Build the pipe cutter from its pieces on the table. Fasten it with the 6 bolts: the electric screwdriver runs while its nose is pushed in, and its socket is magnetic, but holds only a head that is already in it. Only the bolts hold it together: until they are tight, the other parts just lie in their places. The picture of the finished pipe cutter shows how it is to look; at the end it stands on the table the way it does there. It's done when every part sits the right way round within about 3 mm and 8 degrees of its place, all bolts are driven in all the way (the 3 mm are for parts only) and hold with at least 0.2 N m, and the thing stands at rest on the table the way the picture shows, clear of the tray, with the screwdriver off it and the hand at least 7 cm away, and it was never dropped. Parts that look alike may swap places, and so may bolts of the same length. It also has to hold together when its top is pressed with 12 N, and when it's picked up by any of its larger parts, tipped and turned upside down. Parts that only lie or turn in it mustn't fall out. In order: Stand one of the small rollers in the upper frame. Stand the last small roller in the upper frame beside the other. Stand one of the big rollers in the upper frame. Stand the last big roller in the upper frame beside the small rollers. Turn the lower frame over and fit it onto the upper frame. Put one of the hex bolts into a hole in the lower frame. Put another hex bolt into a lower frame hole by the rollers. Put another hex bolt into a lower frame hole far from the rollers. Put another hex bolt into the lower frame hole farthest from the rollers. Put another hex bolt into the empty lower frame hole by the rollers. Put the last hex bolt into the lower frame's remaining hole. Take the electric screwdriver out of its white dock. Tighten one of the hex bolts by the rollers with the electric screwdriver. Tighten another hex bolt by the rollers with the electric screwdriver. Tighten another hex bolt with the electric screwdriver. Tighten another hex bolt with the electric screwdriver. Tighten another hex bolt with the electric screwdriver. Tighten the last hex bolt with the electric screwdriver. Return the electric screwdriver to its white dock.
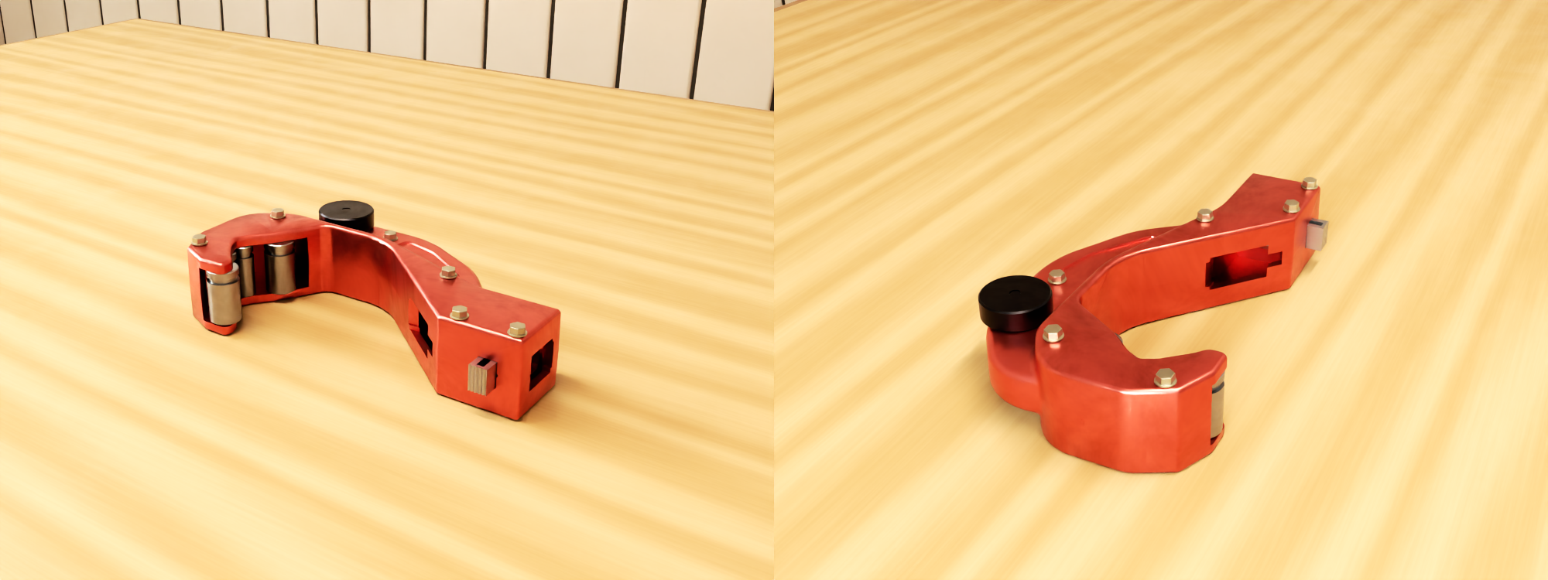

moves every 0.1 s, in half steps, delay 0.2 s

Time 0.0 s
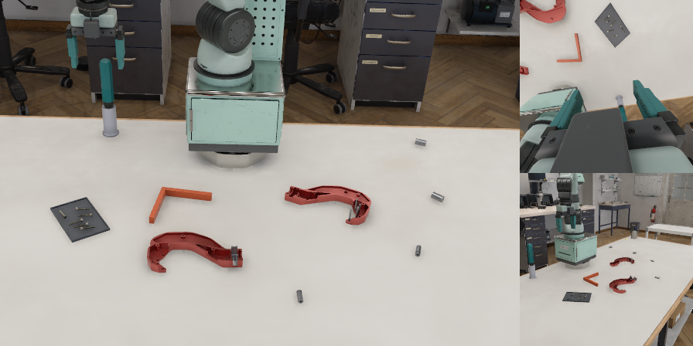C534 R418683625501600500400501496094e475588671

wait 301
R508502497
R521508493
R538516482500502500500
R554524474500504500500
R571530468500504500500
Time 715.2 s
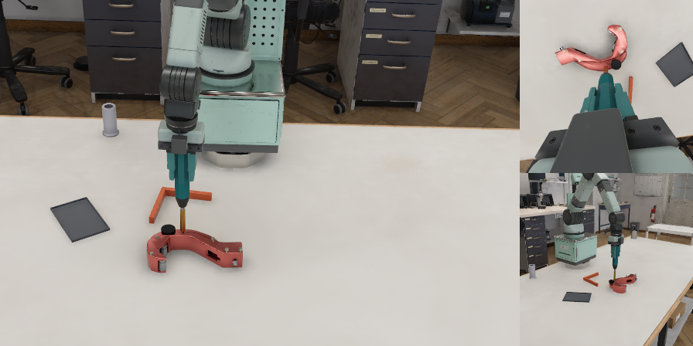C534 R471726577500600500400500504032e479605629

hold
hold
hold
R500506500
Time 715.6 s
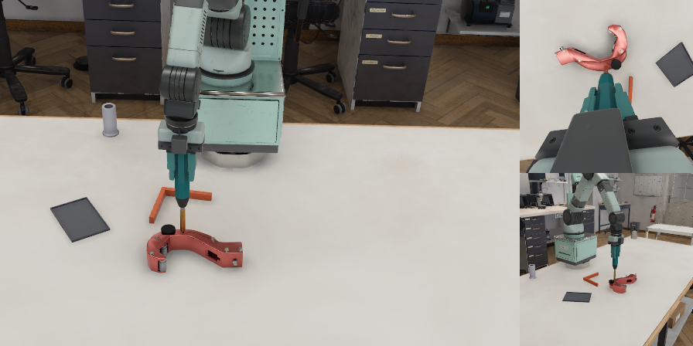C534 R471726577500600500400500504032e479605629

R501512502
R503514501
R501514502
R501514502
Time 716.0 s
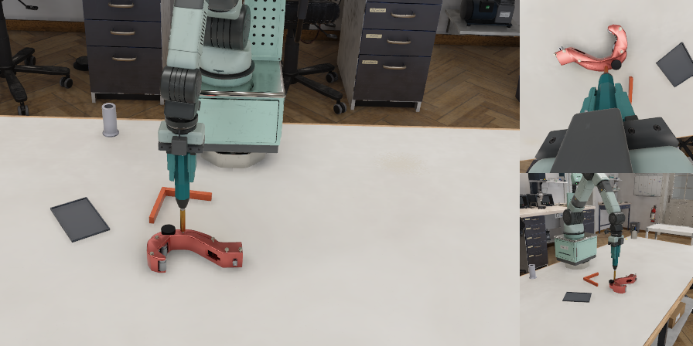C534 R471727577500600500400500504032e479605628

R501516502
R501518502
R501518502
hold
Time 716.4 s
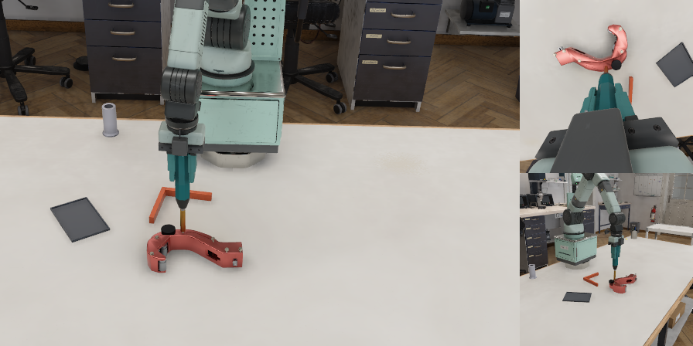C534 R471727577500600500400500503032e479605628

R501518502
hold
R501518502
R501520502
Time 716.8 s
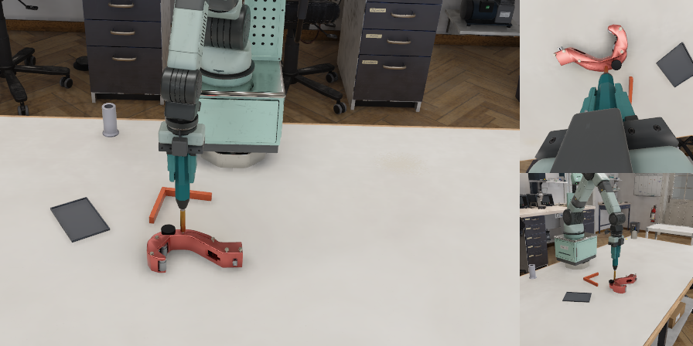C534 R471727577500600500400500503032e479605628

hold
hold
R501518504
hold
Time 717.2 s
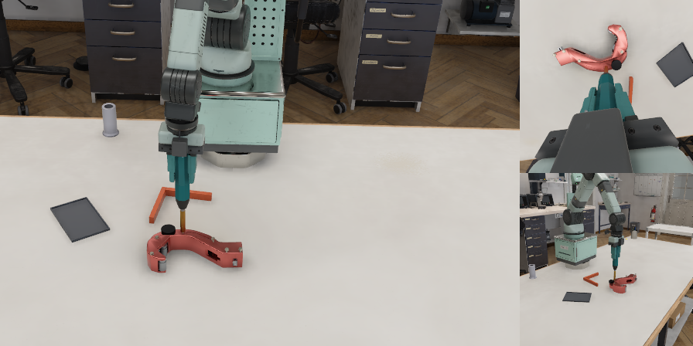C534 R471727577500600500400500503032e479605628

R501518502
hold
R501518502
hold
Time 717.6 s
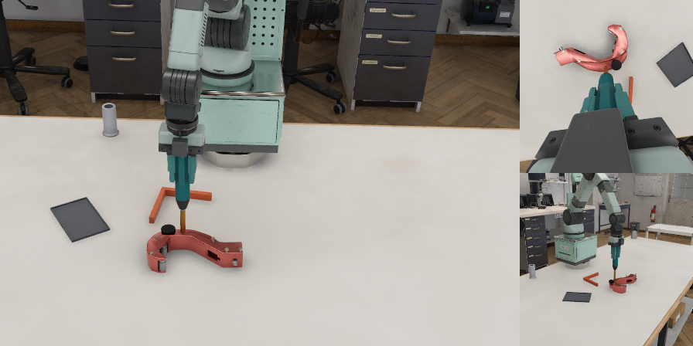C534 R471727577500600500400500503032e479605628

R501520502
hold
hold
R501518504
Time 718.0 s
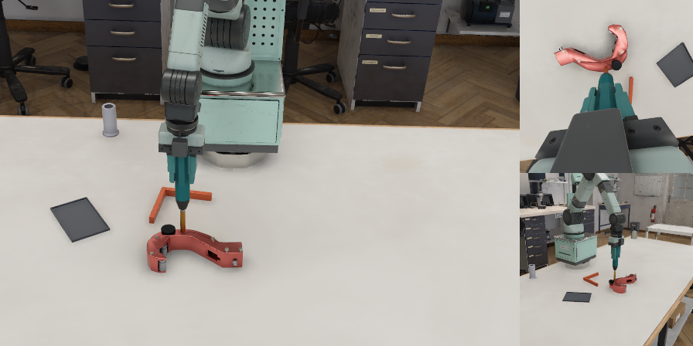C534 R471728577500600500400500503032e479605628

hold
hold
R501518502
hold
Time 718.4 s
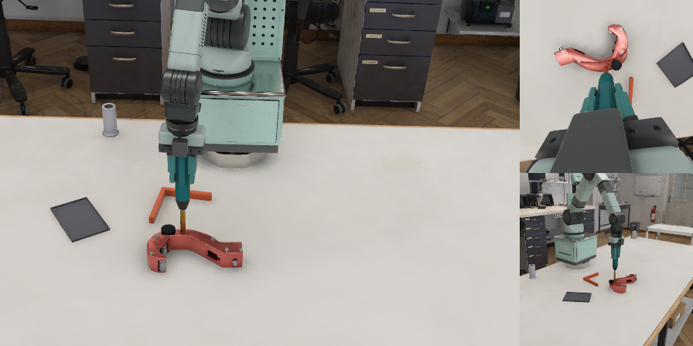C534 R471728577500600500400500503032e479605628

R501518502
hold
R501520502
hold
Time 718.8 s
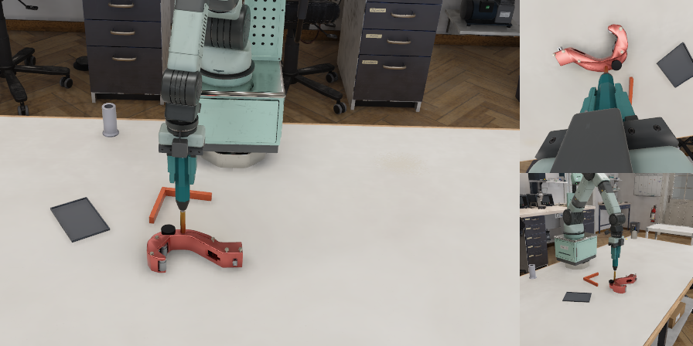C534 R471728577500600500400500503032e479606627

hold
hold
hold
hold
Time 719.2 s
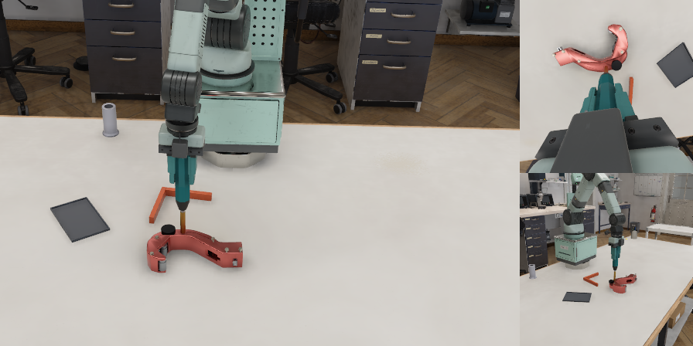C534 R471728577500600500400500503032e479606627

R501518502
hold
hold
hold
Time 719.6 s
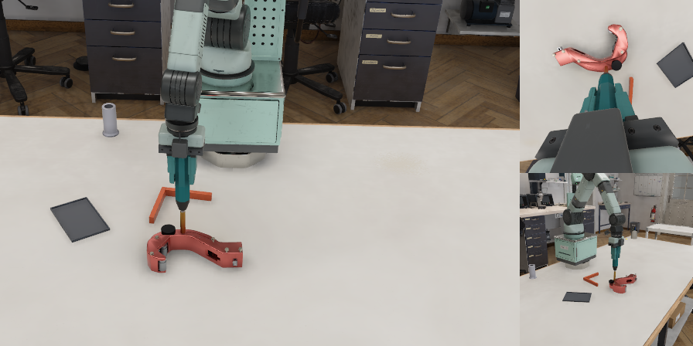C534 R471728577500600500400500503032e479606627

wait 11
R501514504
R501508504
R501504504
R501498504
R499496504
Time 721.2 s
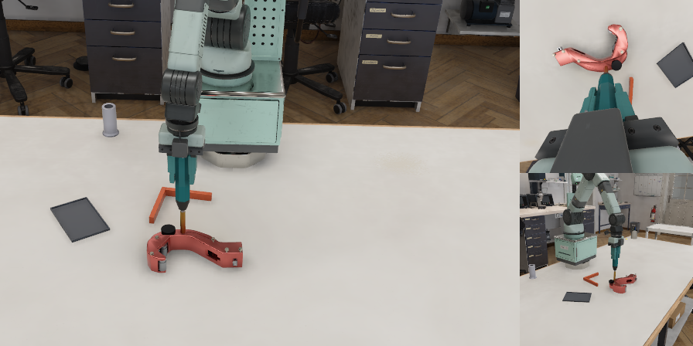C534 R471728577500600499400500504032e479605628

R499496504
hold
hold
hold
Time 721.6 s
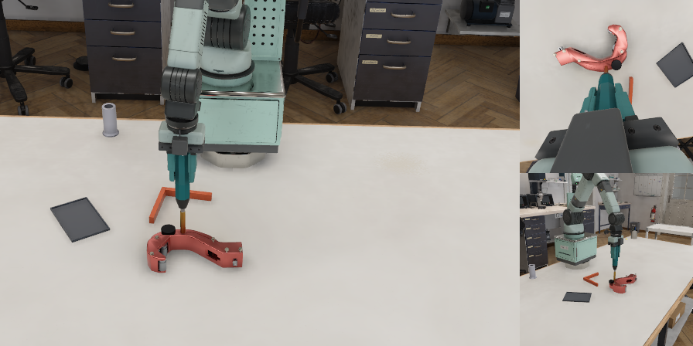C534 R471727577500600499400500504032e479605629

hold
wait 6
R500498500
R498496501
R499494503
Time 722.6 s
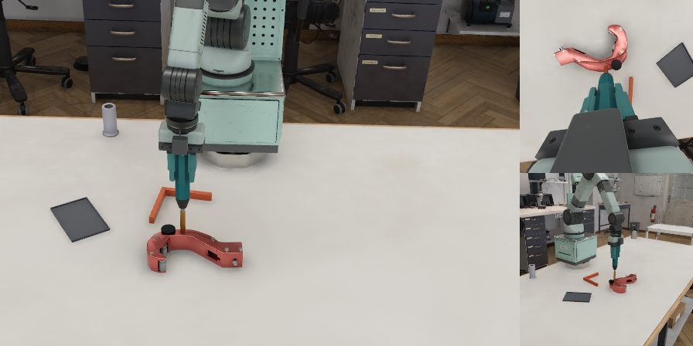C534 R471727577500600498400500504032e479605629

R499492503
hold
R498492501
R498492501
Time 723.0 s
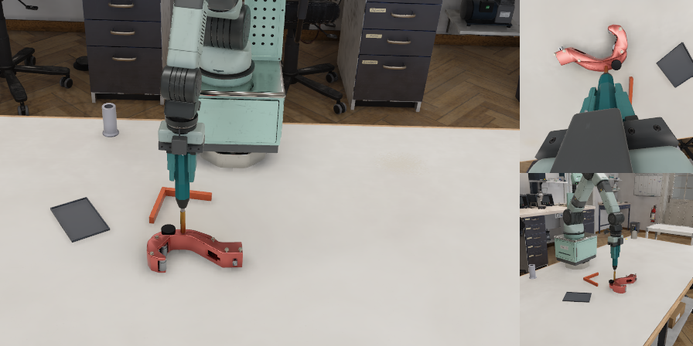C534 R471727577500600499400500504032e479604629

R500494500
hold
R500494500
hold
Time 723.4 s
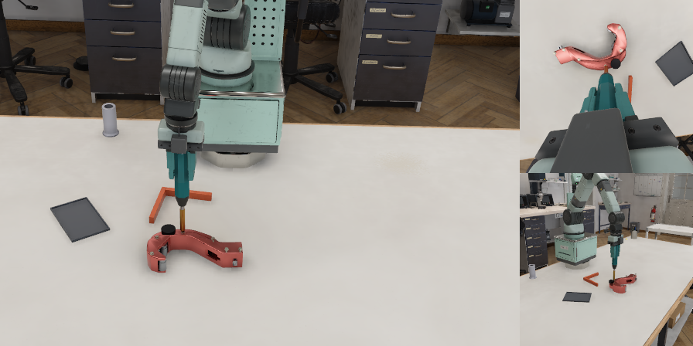C534 R471726578500600500400500504032e479604629

hold
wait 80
R500496500
R500486500
R500474500
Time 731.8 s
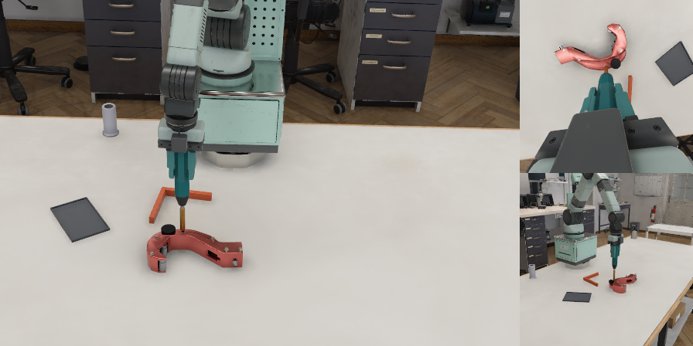C534 R471725578500600500400500504032e479604630

R504466499
R509464497
R527470486
R542480476
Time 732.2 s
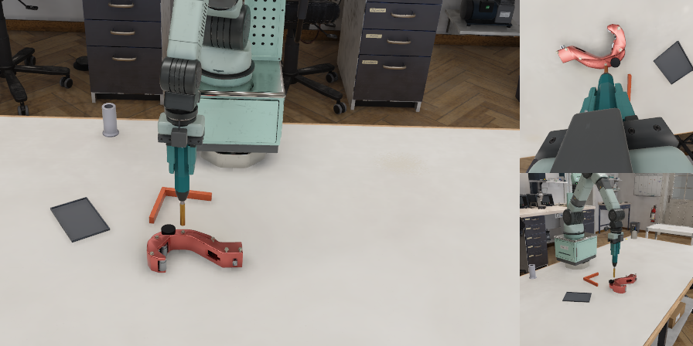C534 R471722578500600500400500504032e480602632

R554488468
R559494464
R554498468
R542502476
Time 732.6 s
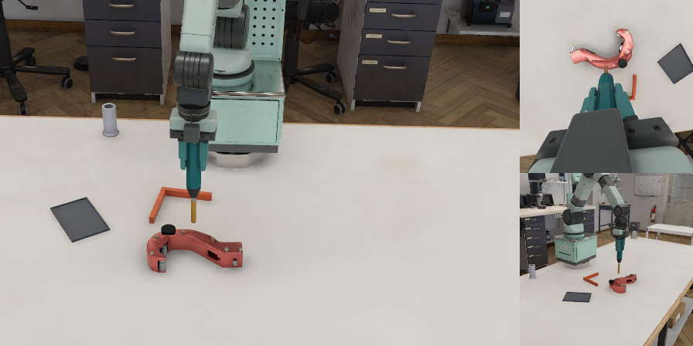C534 R479717573500600500400500503032e484602632

R528506484
R514510491
R505508496
hold
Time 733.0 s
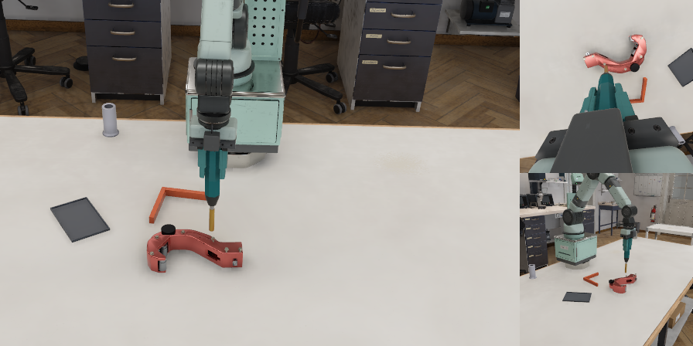C534 R489717567500600500400500503032e488604628

hold
hold
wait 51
R501502497
R502508493
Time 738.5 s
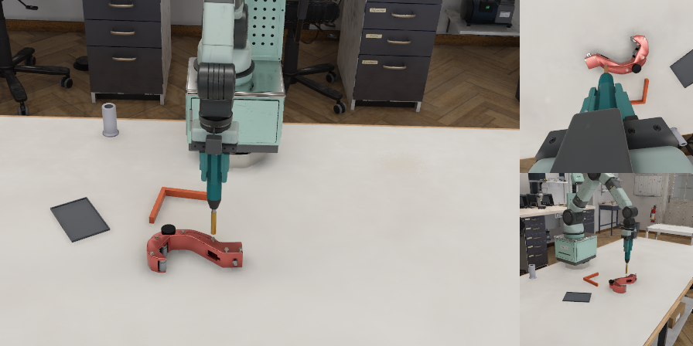C534 R489719567500600500400500503032e489605627

R501510496
R499508498
R500506500
R500506500
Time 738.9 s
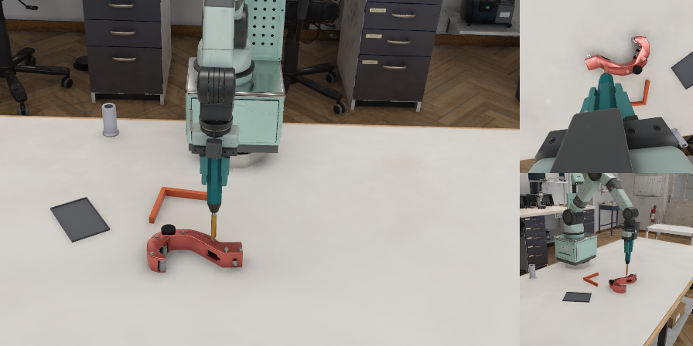C534 R490721566500600500400500503032e489606626

R501506502
R499506503
R501510502
R500510500
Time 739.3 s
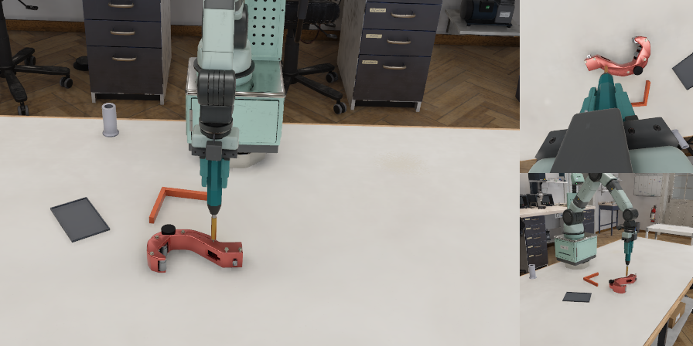C534 R490722566500600500400500503032e489607625

R500510500
hold
R501508502
hold
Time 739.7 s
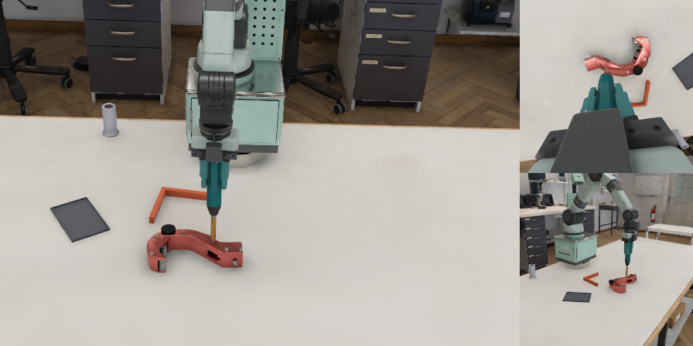C534 R490723566500600500400500503032e489607625

hold
hold
hold
hold
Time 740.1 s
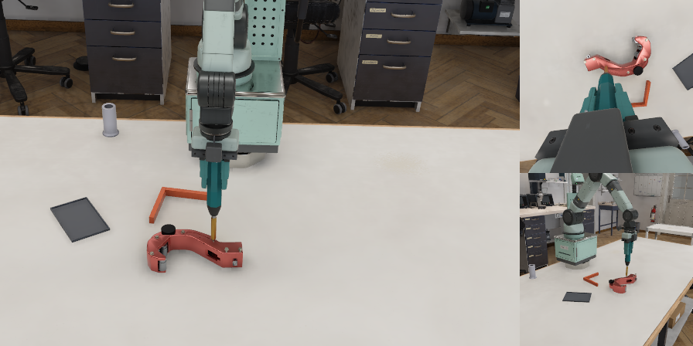C534 R490723566500600500400500503032e489607625

hold
hold
hold
hold
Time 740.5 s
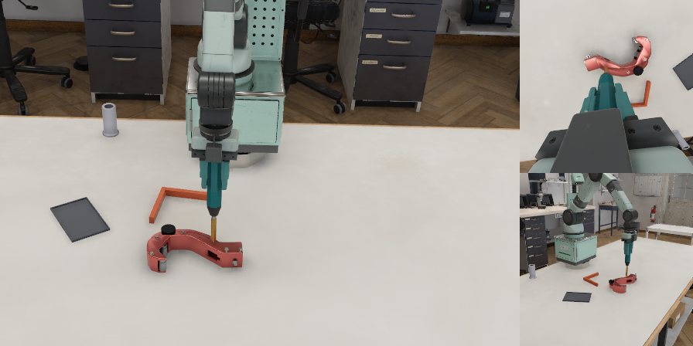C534 R490723566500600500400500503032e489607625

hold
hold
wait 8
R501510502
R501514502
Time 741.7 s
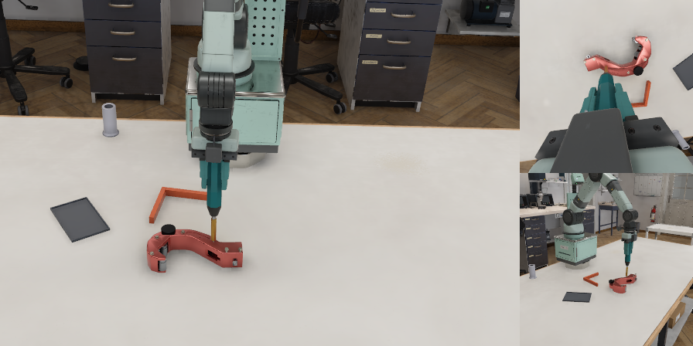C534 R490723566500600500400500504032e489607625

R503514501
R501514502
R501516502
R501518502
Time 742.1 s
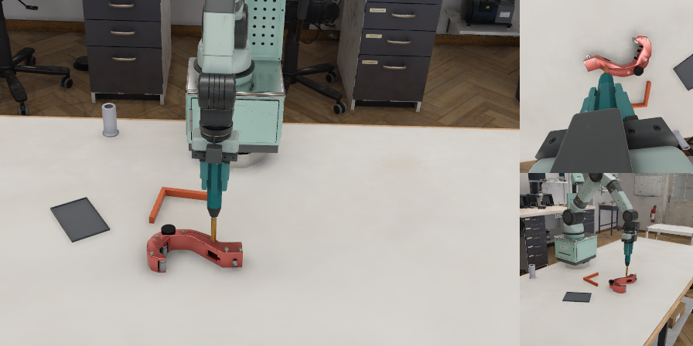C534 R490724566499600500400499504032e489608624

hold
R501518502
hold
R501520502
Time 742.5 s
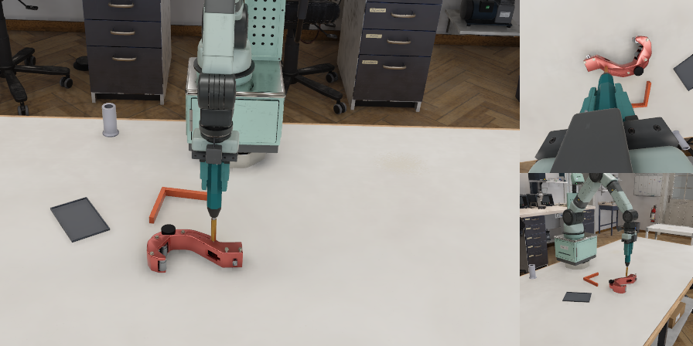C534 R490724566500600500400500504032e489608624

hold
hold
hold
hold
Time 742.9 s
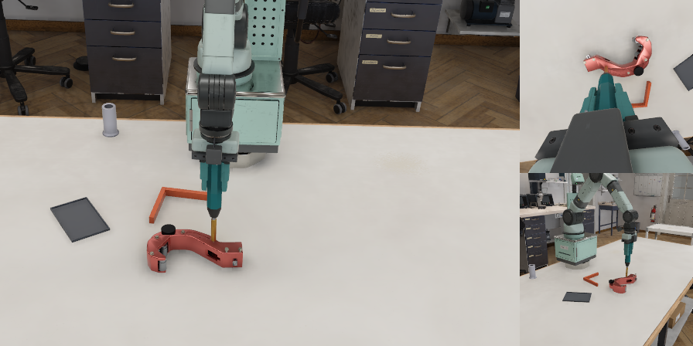C534 R490724566500600500400500503032e489608624

hold
hold
hold
R501518502
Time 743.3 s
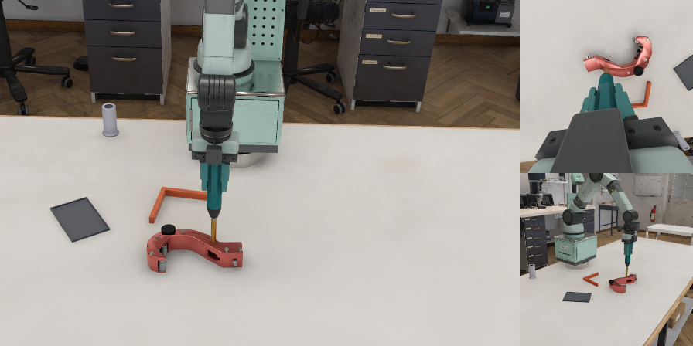C534 R490724566500600500400500504032e489608624

hold
R501520502
hold
hold
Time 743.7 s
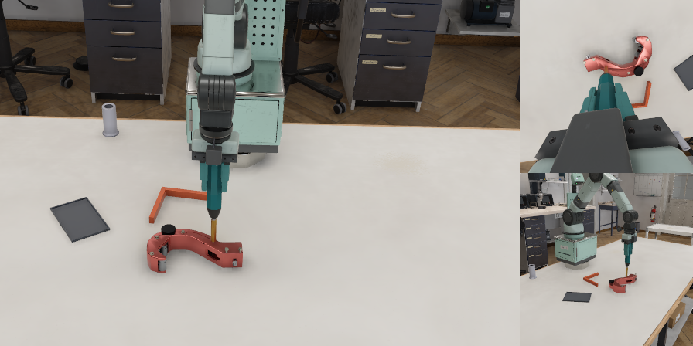C534 R490724566500600500400500503032e489608624

R501518504
hold
R501518502
R501518502
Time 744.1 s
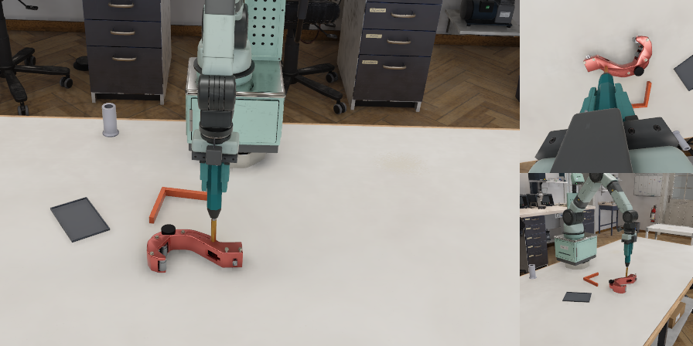C534 R490725566500600500400500504032e489608624

hold
R501520502
hold
hold
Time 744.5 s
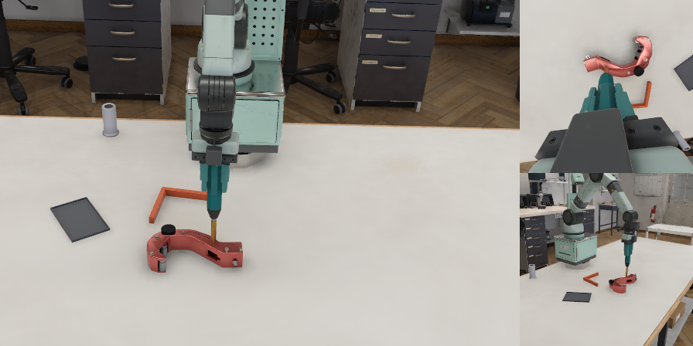C534 R490725566500600500400500503032e489608624

hold
hold
hold
hold
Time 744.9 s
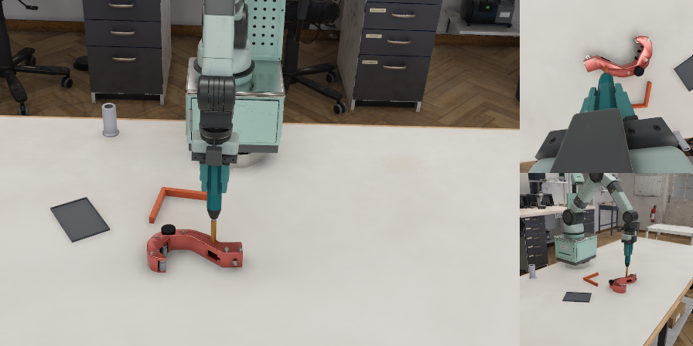C534 R490725566500600500400500503032e489608623

hold
R501520502
hold
hold
